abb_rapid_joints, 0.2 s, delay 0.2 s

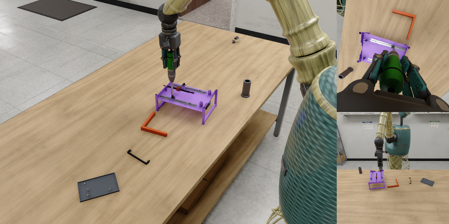R joints 152 13 -31 106 4 -44 -107, 609 -578 274, -3 -2 -100, 94 -33 -2, 35. Torso joints 608. Base. Camera 414 646 946, 14 -78 -61, -99 -15 -3
MoveAbsJ [152.1,12.5,-31.5,106.5,3.9,-44.3,-107.3], vmax, fine, tool0;
g_MoveTo 35.0;
Set_torso [608.3];
Set_base [0.0,0.0,0.0];

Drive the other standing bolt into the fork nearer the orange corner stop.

MoveAbsJ [151.8,12.8,-31.4,106.6,3.9,-43.8,-107.3], vmax, fine, tool0;
g_MoveTo 25.3;
Set_base [0.2,0.0,0.0];
